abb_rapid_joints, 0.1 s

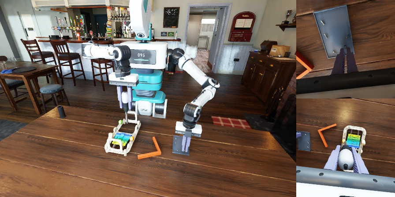R joints 102 4 -92 66 102 -94 62, 512 10 290, -1 0 -100, -1 -100 0, 34. L joints 43 49 -54 86 61 -86 26, 477 334 28, 0 0 -100, 5 100 0, 7. Torso joints 402. Base. Camera 1101 245 644, -88 -18 -45, -20 98 1
T_ROB_R: MoveAbsJ [101.5,4.3,-92.4,65.8,101.5,-93.6,62.2], vmax, fine, tool0;
T_ROB_R: g_MoveTo 34.3;
T_ROB_L: MoveAbsJ [43.2,48.9,-54.0,86.5,61.5,-85.9,26.4], vmax, fine, tool0;
T_ROB_L: g_MoveTo 7.1;
Set_torso [402.4];
Set_base [0.0,0.0,0.0];

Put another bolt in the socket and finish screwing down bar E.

T_ROB_R: MoveAbsJ [101.6,4.3,-92.3,65.9,101.5,-93.7,62.3], vmax, fine, tool0;
T_ROB_R: g_MoveTo 24.4;
T_ROB_L: MoveAbsJ [43.1,48.8,-54.0,86.3,61.4,-85.8,26.8], vmax, fine, tool0;
T_ROB_L: g_MoveTo 8.1;
